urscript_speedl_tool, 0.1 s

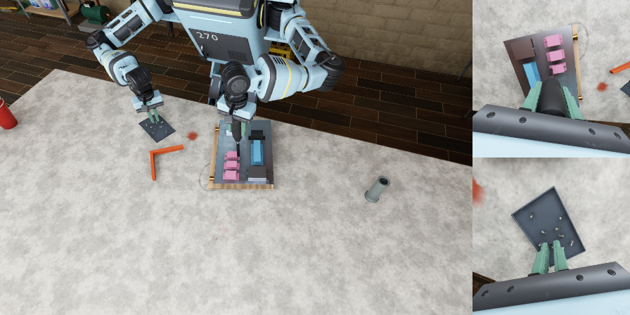R -374 818 813, 1 100 -2, -91 0 -42, 11. L -17 672 606, 0 100 -1, -89 0 46, 37. Base. Camera 857, -3 81 59, 100 3 0

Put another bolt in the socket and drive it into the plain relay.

speedl(in_tool([0.000, 0.000, 0.020, 0.00, 0.00, 0.00]), a=5) # right
rq_move(230) # right
speedl(in_tool([0.000, 0.000, 0.030, 0.00, 0.00, 0.00]), a=5) # left
rq_move(192) # left
set_base([0.000, 0.000, 0.00])
